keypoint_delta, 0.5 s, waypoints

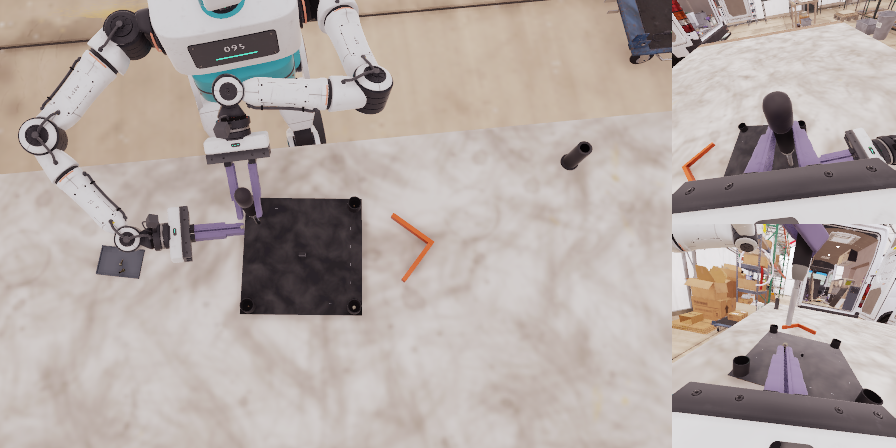R -247 1275 336, 97 18 14, 15 -3 -99, 3. L -193 1101 329, 11 58 -81, -99 1 -13, 29. Base. Camera 1375, -1 96 26, 100 1 0

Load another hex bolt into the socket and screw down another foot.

R541502507503490493501492501 L500499501529499503471499495 B500500500
